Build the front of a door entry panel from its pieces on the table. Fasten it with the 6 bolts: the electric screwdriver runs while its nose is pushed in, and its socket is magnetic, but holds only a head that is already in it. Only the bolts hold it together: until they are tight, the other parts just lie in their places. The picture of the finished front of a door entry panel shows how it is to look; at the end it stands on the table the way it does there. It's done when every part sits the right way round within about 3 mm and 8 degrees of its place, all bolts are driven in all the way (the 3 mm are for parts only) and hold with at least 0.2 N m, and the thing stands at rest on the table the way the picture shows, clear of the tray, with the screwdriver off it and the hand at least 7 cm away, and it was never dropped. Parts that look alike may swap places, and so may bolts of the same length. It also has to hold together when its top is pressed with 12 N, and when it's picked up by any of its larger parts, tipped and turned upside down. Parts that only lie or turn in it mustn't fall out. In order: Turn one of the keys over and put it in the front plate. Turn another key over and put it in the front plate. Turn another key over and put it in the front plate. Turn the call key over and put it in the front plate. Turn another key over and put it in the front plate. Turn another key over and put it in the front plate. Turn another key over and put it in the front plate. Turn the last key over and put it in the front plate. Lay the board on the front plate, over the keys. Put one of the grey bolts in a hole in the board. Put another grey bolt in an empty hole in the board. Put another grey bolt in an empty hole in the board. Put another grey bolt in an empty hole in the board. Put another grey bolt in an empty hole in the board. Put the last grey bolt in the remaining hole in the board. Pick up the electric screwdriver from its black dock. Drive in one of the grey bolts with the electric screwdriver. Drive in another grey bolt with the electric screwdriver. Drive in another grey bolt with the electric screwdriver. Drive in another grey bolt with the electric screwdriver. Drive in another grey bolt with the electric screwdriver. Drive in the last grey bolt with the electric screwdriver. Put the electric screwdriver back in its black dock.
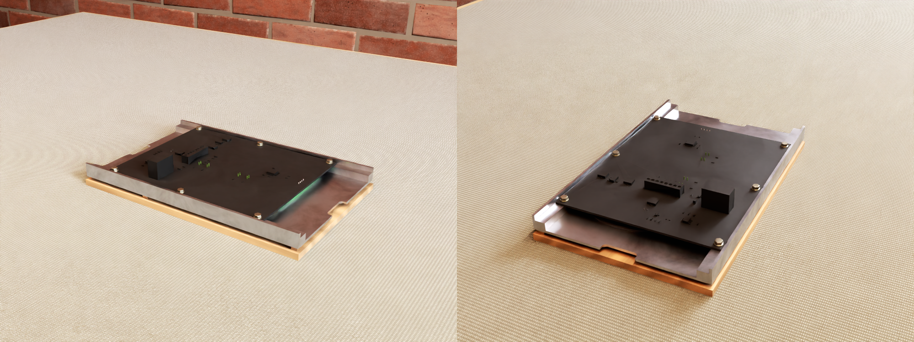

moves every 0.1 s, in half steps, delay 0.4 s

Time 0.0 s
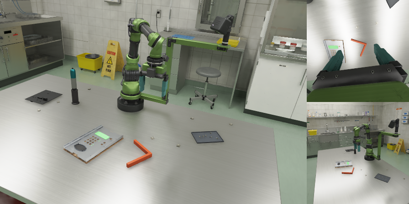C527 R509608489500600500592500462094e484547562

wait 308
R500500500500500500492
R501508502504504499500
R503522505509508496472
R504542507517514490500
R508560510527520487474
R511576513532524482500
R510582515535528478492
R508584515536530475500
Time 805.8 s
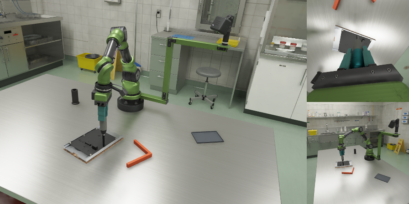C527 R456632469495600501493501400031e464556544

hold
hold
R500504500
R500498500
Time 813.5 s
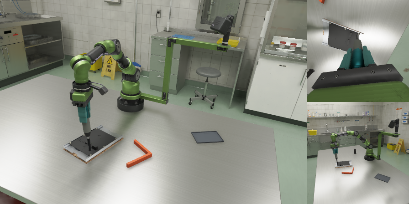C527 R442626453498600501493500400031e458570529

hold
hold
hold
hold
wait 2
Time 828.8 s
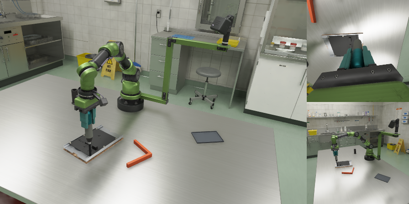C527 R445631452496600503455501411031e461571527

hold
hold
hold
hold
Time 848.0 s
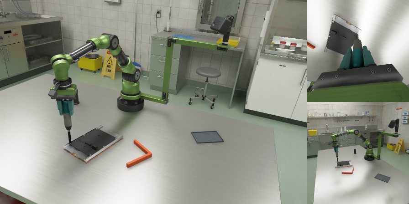C527 R417631471500600506400500491031e453565537

R500510500
R500512500
hold
hold
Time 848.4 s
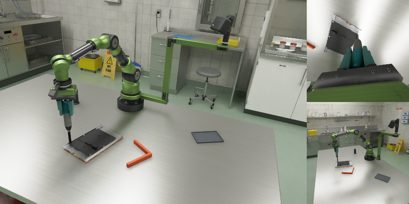C527 R417631471500600506400500491031e453565537

hold
R500510500
hold
hold
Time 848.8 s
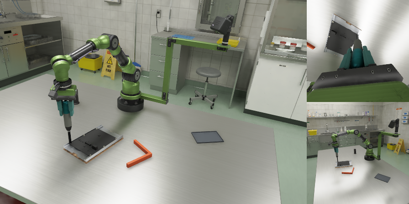C527 R417632471500600506400500491031e453565537

hold
hold
hold
hold
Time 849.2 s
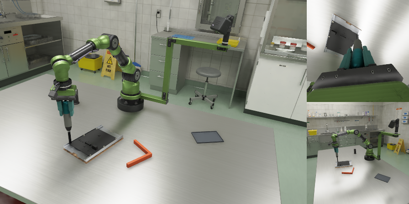C527 R417632471500600506400500491031e453565537

hold
hold
hold
hold
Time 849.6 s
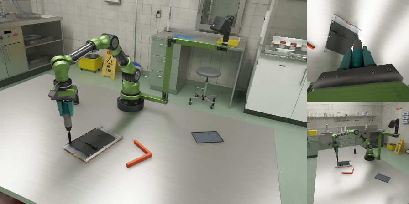C527 R417632471500600506400500491031e453565537

hold
hold
hold
hold
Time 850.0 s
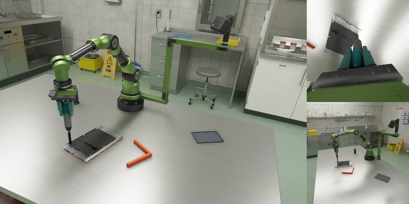C527 R417632471500600506400500491031e453565537

hold
hold
R500502500
R500496500
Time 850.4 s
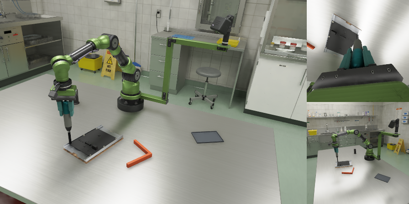C527 R417632471500600506401500490031e453565537

hold
R500500500
hold
hold
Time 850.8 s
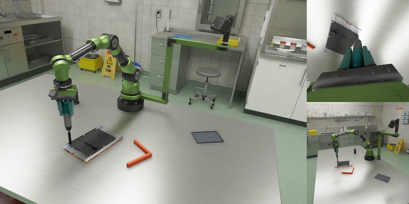C527 R417631471500600506400500491031e453565537

hold
hold
hold
hold
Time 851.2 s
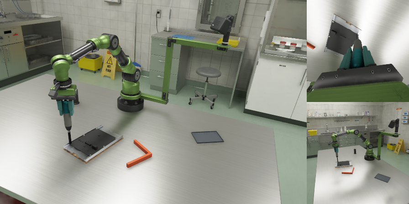C527 R417631471500600506400500491031e453564537

hold
hold
hold
hold
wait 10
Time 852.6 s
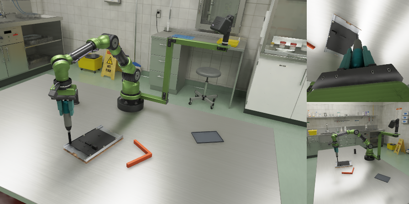C527 R417631471500600506400500491031e453564537

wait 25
R502500501
R508500500500500506500
R516500500499500510500
R523500500500500516500
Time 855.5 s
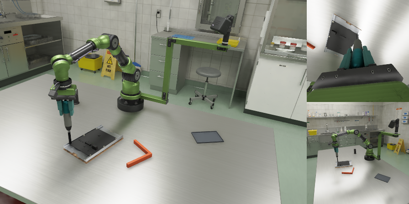C527 R417631471500600506400500491031e453564537

R527502499501500521500
R531502500500500523500
R531504500500500523500
R533506501500500523500
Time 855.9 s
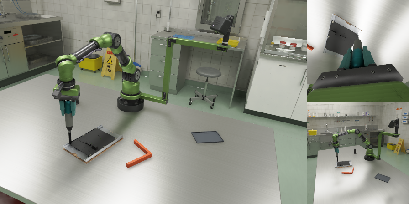C527 R420631472492599505401492491031e457562539

R533508501500500523500
R531508502500500523500
R529508502501500521500
R522504502500500516500
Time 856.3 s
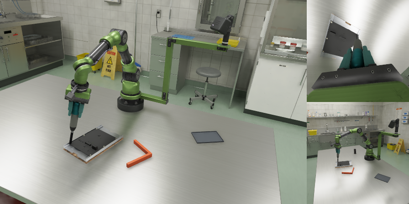C527 R427632472474596505404474491031e466558541

R516498500501500511500
R506488502502500501500
R495482503502496492500
R485472510505486483500
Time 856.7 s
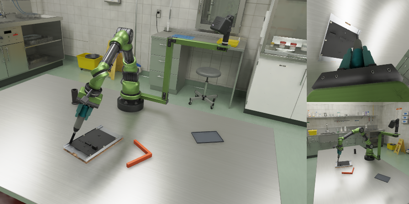C527 R433634472458591505409459491031e472557541

R478466521509474474500
R472468528513460468500
R469474531513450468500
R473482532511446468500
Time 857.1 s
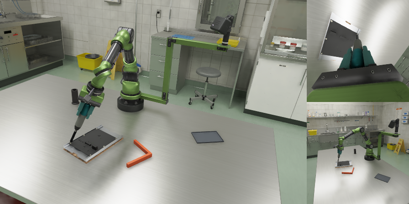C527 R433631473463593505408464485031e471556543

R475490530506446471500
R484496529504448478500
R495498528504454486500e482494522
R504502530502466494500
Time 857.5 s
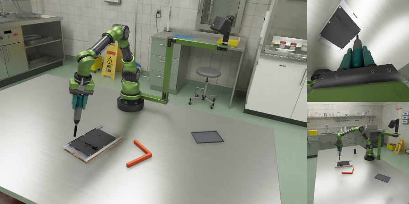C527 R427625480485599505413489452031e463554548

R510504530501480498500
R513504522
R508504515
R504502509500500500500
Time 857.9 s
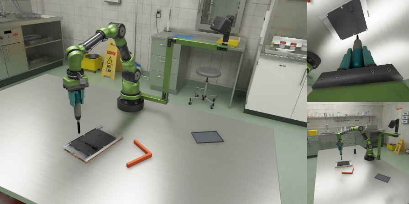C527 R425625486496600504433500426031e460552553

hold
hold
hold
hold
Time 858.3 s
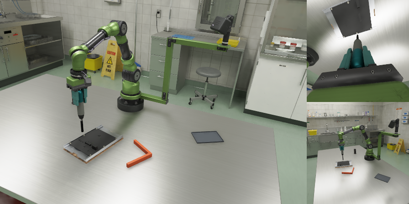C527 R427626490496600504436500423031e461551556

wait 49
R502500499500508500500
R505504495500522500500
R508506492500534500500
R508508492500538500500
R506506493500528500500
R503502497500514500500
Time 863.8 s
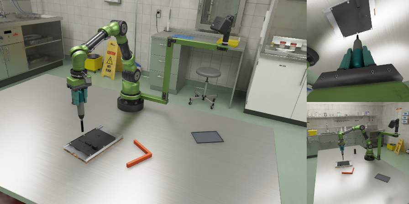C527 R427627490496600504432500426031e461551556

hold
hold
hold
hold
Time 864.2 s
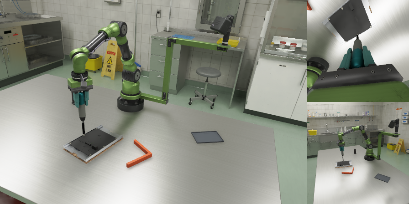C527 R429628488497600505417500444031e462552554

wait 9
R500500500
R500502500
R499504502
R499504502
hold
hold
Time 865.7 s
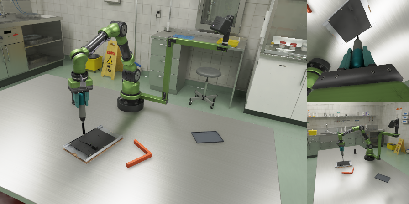C527 R429629488497600505417500444031e462552554

R501498498
hold
R502500499
hold
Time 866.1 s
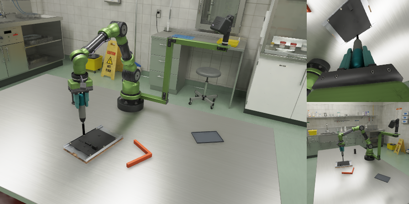C527 R428630488497600505417500444031e462552554

hold
R501498502
hold
hold
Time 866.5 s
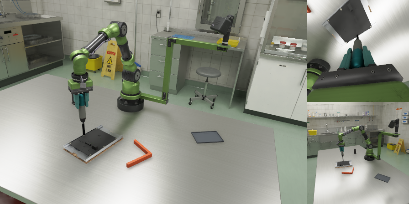C527 R429630488497600505417500444031e462552554

R500500500
R498502499
hold
R500498500
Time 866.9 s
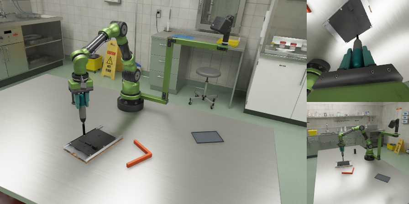C527 R429630488497600505417500444031e462551554

hold
hold
hold
hold
hold
